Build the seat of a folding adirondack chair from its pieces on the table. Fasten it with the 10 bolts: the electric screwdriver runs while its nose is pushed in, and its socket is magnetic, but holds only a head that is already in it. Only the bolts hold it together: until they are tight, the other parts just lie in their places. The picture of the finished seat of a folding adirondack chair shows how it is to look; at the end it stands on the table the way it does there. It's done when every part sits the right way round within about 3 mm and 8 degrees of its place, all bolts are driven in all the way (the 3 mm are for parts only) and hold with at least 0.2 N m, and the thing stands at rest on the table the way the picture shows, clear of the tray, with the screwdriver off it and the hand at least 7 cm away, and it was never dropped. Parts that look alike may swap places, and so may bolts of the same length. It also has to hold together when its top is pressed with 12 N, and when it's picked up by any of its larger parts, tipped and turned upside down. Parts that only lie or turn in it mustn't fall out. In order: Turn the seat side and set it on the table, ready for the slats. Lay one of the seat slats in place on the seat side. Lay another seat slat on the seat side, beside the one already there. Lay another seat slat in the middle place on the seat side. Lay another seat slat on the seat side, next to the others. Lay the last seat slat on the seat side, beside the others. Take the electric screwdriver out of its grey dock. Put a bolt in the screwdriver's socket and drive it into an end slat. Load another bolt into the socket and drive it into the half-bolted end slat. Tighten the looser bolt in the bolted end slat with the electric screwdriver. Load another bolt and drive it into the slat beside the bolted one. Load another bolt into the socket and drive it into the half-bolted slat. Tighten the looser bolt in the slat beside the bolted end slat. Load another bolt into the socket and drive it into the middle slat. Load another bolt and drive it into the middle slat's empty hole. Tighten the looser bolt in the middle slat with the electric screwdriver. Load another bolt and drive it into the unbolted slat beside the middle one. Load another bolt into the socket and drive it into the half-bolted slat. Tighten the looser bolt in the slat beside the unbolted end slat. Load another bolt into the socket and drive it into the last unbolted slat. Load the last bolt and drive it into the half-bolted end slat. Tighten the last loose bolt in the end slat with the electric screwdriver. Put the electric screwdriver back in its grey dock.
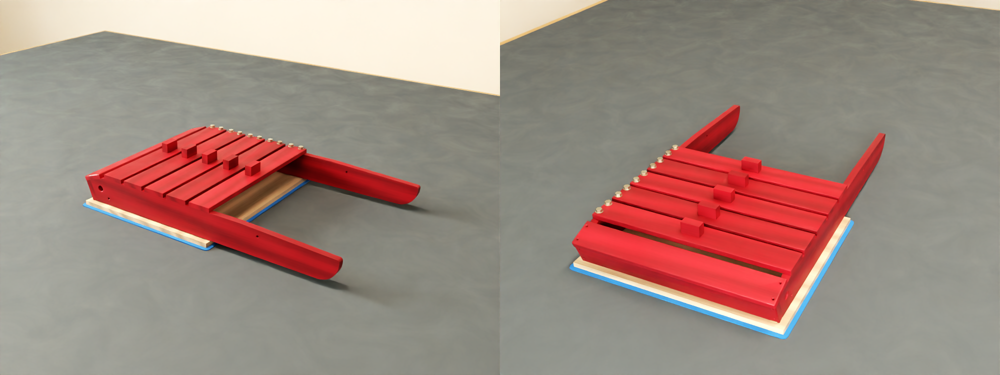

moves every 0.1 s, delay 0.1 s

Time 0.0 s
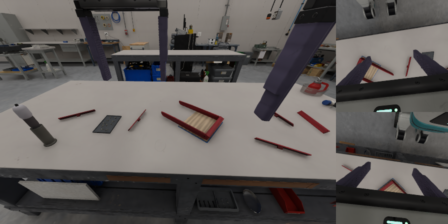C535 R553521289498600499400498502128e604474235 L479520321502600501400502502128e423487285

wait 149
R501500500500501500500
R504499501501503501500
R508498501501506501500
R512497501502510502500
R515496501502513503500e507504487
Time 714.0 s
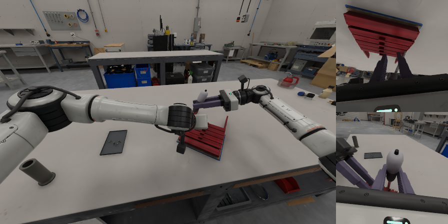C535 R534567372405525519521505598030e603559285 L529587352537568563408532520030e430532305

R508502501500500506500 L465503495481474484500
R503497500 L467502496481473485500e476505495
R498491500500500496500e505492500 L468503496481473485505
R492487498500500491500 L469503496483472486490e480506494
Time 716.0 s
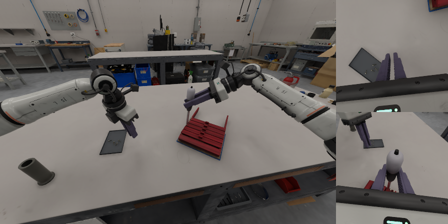C535 R522563369419555518521499598030e602546289 L459591343508599514587500450011e392539290

L465509494491466501500
L468513495492468502500
L472518496493471503500
L480519497495478502500
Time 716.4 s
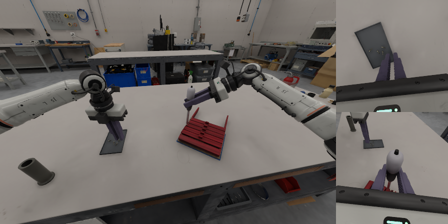C535 R522563369418555518521499598030e602546289 L443595341502600503600498500011e387540286

L488518498497486502500
L495513499498493501500
L500508500
L500504500
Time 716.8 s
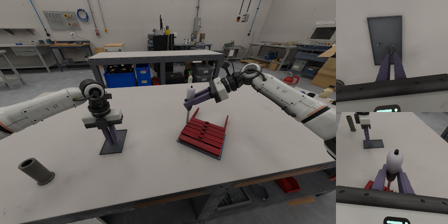C535 R522563369418555518521499598030e602546289 L437603340500600497597501524011e386543284

L500501500
hold
hold
hold
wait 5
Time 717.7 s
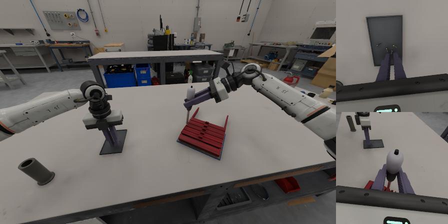C535 R522563369418555518521499598030e602546289 L437604340500600497597501524011e386543284

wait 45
R500501499 L500503500500499501500
R499502499 L501505500
R500503499 L501506500500499501500
R500504499 L500506500
R500506500 L499505500
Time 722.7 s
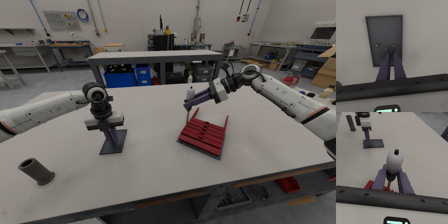C535 R522564369418555518521499598030e602546289 L437605340499600497597502525011e387544285

R500510500 L499504500500500500503
R500511500
R500510500 L500501500
L500501500500500500496
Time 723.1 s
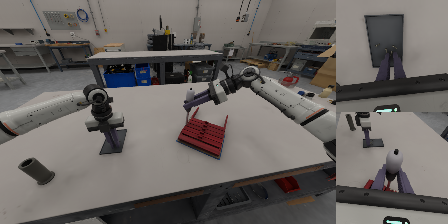C535 R522565369418554519521498598030e602547289 L437607340499600497597502525011e387545285

hold
hold
hold
L500501500500500500495
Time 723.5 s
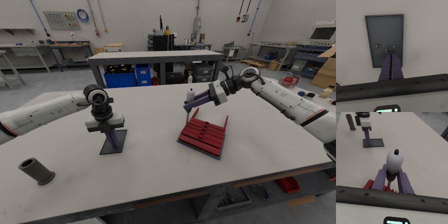C535 R522566369418554519521498598030e602548289 L437607340499600498597502525003e387545285

hold
hold
hold
hold
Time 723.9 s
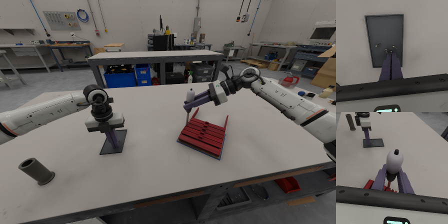C535 R522566369418554519521498598030e602548289 L437607340499600498597502525002e386545285

hold
hold
hold
hold
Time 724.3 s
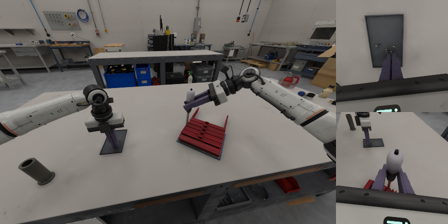C535 R522566369418554519521498598030e602548289 L437607340499600498597502525002e386545285

hold
hold
hold
hold
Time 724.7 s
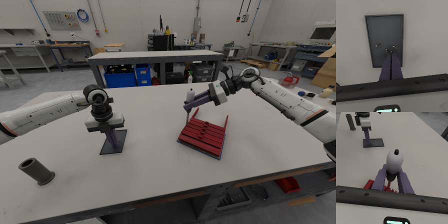C535 R522566369418554519521498598030e602548289 L437607340499600498597502525002e386545285

hold
hold
hold
hold
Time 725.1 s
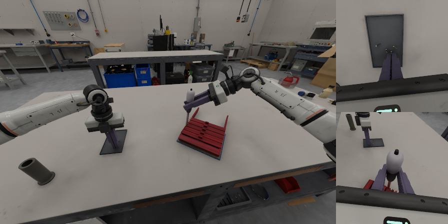C535 R522566369418554519521498598030e602548289 L437607340499600498597502525002e386545285

R500507500
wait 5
R500506500
R500505500
R500503501
R500501501
R500501500
hold
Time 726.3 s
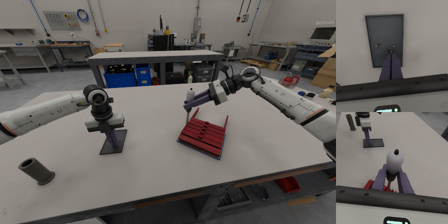C535 R522565369418555518521499598030e602547289 L437607340499600498597502525002e386545285

hold
hold
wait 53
R498503500499500497500 L500497501
R494504500499500494500 L500492501499501499500
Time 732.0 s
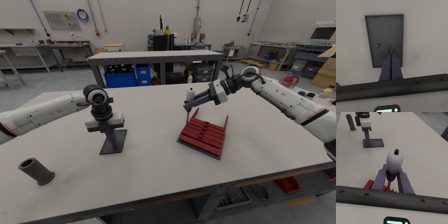C535 R522565369418555519521498598030e602547289 L437607340498600498597502525002e386545285

R490505500499500490500 L502483501500504497500
R486506500500500486500 L505475502501508494500
R484508500500500483500 L510474505501514489500
R483510500500500482500 L515477508501519485500
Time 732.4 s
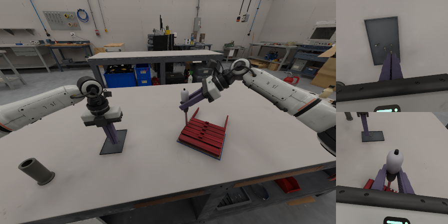C535 R516566369429568518520495598030e598542292 L439598341505600498599495516002e386543284

R484511500499500482500 L518482511503521483500
R486510500499500484500 L521487512505522482500
R490507500500501489500 L522492513507522482500
R494502500500501494500 L523495513508521482500
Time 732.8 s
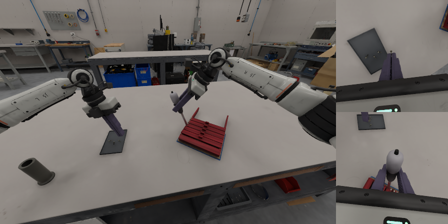C535 R509569369449584518518490598030e586533298 L447591346530595497594470483002e386543284

R497493500500502497500 L523497512510521482500
R497483500500504499500 L522497512511520482500
R497475501501511499500 L521497512513519482500
R497473502502519499500 L521498512514518482500
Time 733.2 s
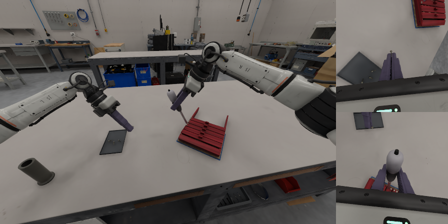C535 R507565369454586521523489597030e582529298 L457589351554584498572452450002e388548285

R497475503503526499500 L520499512515517482500
R496479503504532499500e500474495 L521498512516516482500
R494481503506535501500 L521498512517515482500
R492483502508535503500 L520498512518514482500
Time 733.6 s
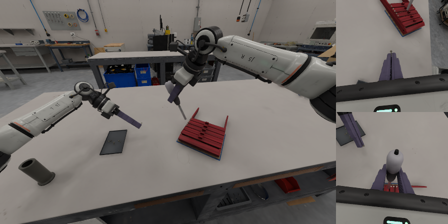C535 R505556369469585543561483577030e582520297 L467589356575566498542451423002e391556286

R491485501509534505500 L521499512519513482500
R490485501510534506500 L522498511520512482500
R488485500512533508500 L523498510521510482500
R487486499514532510500 L523497510522508482500
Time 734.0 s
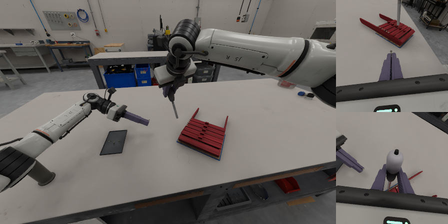C535 R501549368491575565592481533030e575511296 L476588361590543498513469406002e399564289

R487490499515530510500 L524497508520506484500
R487494499515527510500 L525497506516505487500
R489499499512520509500 L522499504511503491500
R492505498508513506500 L518499502506501495500
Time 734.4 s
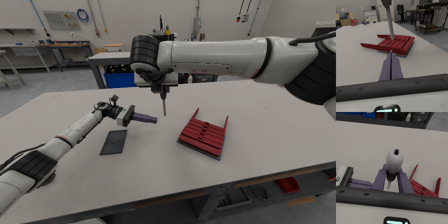C535 R495546367513559579599494489030e560508296 L487586364597522499500495400002e409571291

R496507499505507503500 L512500501503500498500
R499506500 L508500500
hold
R500501499 L501500499
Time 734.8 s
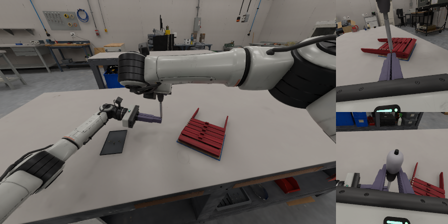C535 R493549366518555582598499480030e554509297 L491586364598519499499499400002e412573292

hold
hold
R500499500
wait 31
R501500500
R501502500
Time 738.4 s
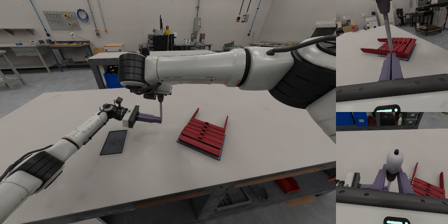C535 R493550366517555582598499480030e554510297 L491586364598520499499499400002e412573292

R501504500500501500500
R500505500
R500504500
hold
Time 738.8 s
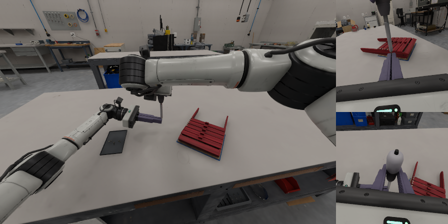C535 R493551366518555581598499479030e554510297 L491587364598520499499499400002e412573292

hold
R499501499
R500501499
hold
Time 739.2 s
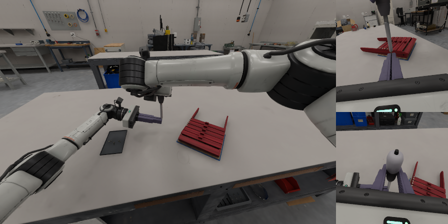C535 R493551366518555582598499479030e554510297 L491587364598520499499498400002e412573292

R501502500
R501502500
R501502501
R500502501
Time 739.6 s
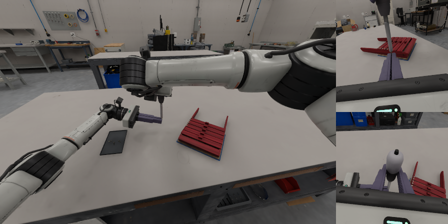C535 R494551366518555582598499479030e555510297 L491587364598520499499499400002e412573292

R499502501
R498502499
R498502498
hold
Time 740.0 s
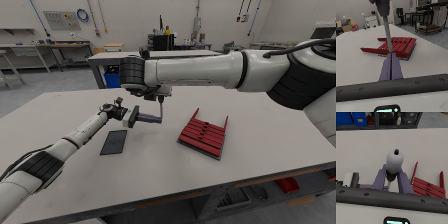C535 R493551367519555581598498479030e554510297 L491587364598520499499499400002e412573292

R500502498
R501501498
R502502499
R501502500
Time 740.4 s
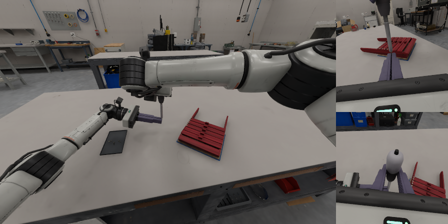C535 R494551366518554582598499479030e554510297 L491587364598520499499499400002e412573292

R500502501
R499502502
hold
hold
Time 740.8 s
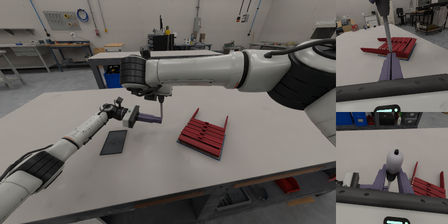C535 R494551367518555581598499479030e555510297 L491587364598520499500499400002e412573292

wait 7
R500501499
R500500498
R500500498 L500498500
R500501498
R500501498
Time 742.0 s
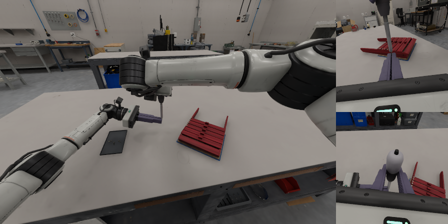C535 R494551366518555582598499479030e554510297 L491587364598520499499499400002e412573292

hold
hold
hold
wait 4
R499503499
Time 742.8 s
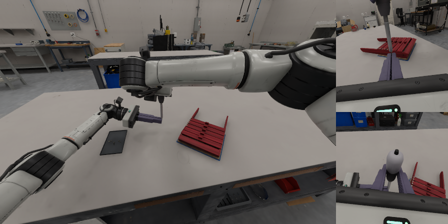C535 R494551366518554582598499479030e555510297 L491587364598520499499499400002e412573292

R499506500
R498508501
R498508500
R499507499
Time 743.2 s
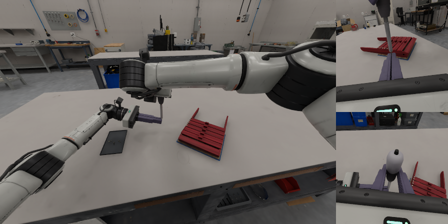C535 R493552367518555582598499479030e554511297 L491587364598521499500498400001e412573292

hold
hold
hold
R500502500
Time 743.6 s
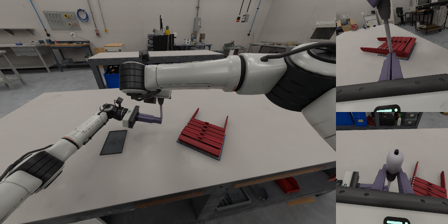C535 R493553366518554582598499479030e554511297 L491587364598521499499499400002e412573292

R500501500
R500500500
R500499500
hold
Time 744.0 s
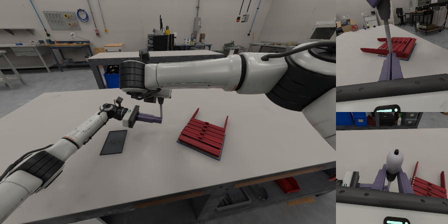C535 R493553367518555582598499479030e554511297 L491587364598520499499499400002e412572292

hold
R500501500
hold
hold
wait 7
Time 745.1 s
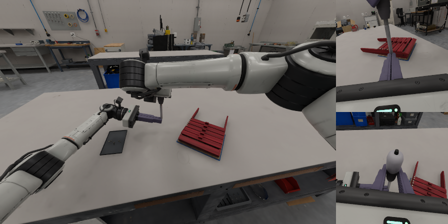C535 R493552367518555582598499479030e554511297 L491587364598520499499499400000e412573292

hold
hold
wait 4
L500500500500500499517
hold
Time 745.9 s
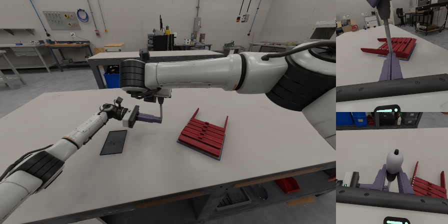C535 R493552367518555582598499479030e554511297 L491586364598520499499499400000e412573292

hold
L500499500
hold
hold
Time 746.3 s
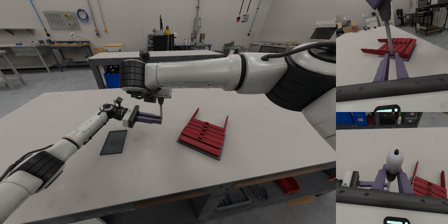C535 R493553367518555581598499479030e554511297 L491586364598519499499499400018e412573292

L499501499
R500497500 L494500499499500501500
R500495500 L488498499498499502500
R501492500 L480496498493498505500
R502489499500499500500 L474497497487497508500
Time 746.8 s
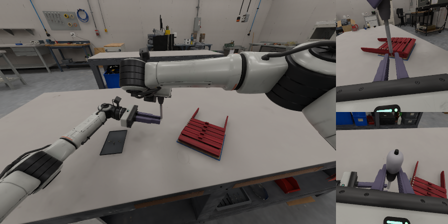C535 R493552367518555581598499479030e554511297 L489586364598520499500497400018e410572291

R505489499498495500500 L472499496481494512500
R508490499497490499500 L474502495476492515500
R512494498495485499500 L477503494474489517500
R514499497493480499500 L479503493474487518500
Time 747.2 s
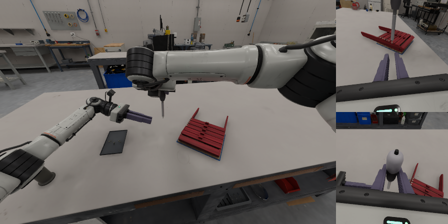C535 R496548367512557581599498487030e560509297 L477586363593537500512471405018e401566289

R514501497493477499500e550504493 L479504493474486518500
R513503497494476499500 L480504494475484517500
R512503496495475500500 L480504494477482517500
R512503495496475500500 L480504493478481518500
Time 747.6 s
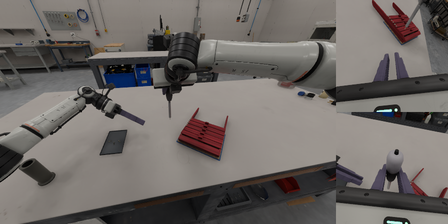C535 R502548366487565575598496521030e581511294 L468587360580560500542444428018e394558288

R512503495498475500500 L480504493479480518500
R512504496499475501500 L480504493480478517495
R512504496499475502500 L480504493482476517500
R512504496500475502500 L480504494484475517500
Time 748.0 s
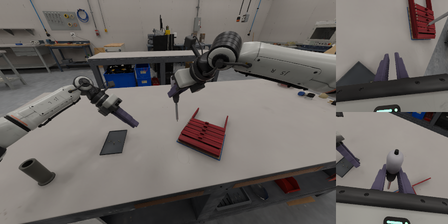C535 R508550365459568561583499556030e598519289 L459590358561579499574442466018e391550287

R512505495502475503500 L479505493485475517505
R512506495503475504500 L479505493486474517500
R512508495503475505500 L480506493489473517500
R511509494504476505500 L479507493491472517500
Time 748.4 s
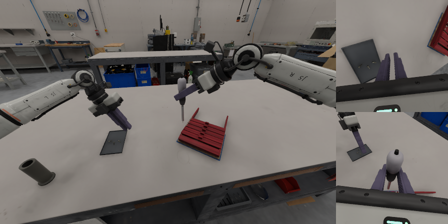C535 R514552364436564542556501583030e606530286 L449592355539592499592461511013e389544287

R508511495505479505500 L479509493492471517500
R505513496504483505500 L480511493494471517500
R503513497502489503500 L484515494496474515500e504494503
R502511498501495501500 L487517496498478513500
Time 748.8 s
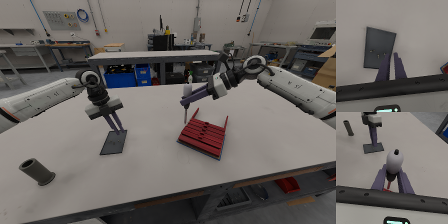C535 R518557363420556522527499596030e606540286 L440596351514599500584488554013e389540288

R500507499501498500500 L492516497499485509500
R500506500 L496515498499491505500
R500501500 L498509500
L500505500500499501500
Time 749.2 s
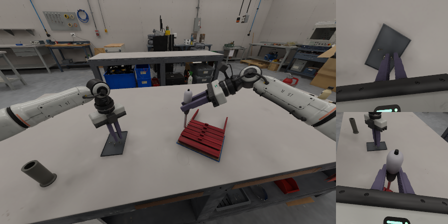C535 R518564363419555519522499598030e606544286 L436606350500600499569501573013e391543289

L501502499
hold
hold
L500500500
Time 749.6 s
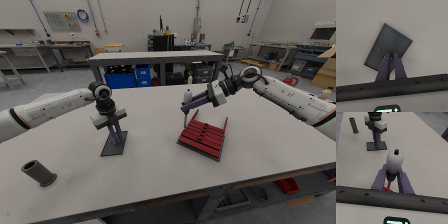C535 R518564363419555519522498598030e606544286 L436607350499600499568501573013e391543289

hold
hold
hold
hold
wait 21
